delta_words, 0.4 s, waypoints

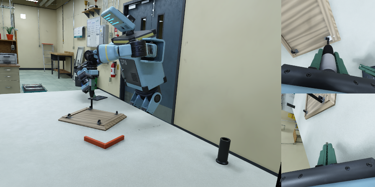R -338 358 1530, 54 61 -59, -77 64 -4, 2. L -303 255 1311, 2 100 -1, -55 1 83, 31. Base. Camera 419, 1 20 98, 100 -6 0

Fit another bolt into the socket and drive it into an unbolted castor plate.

R left 6 up 8 near 34 tipnear 27 ccw 14 tipleft 9 close 2 L down 9 near 1 tipaway 0 close 31 B500500500
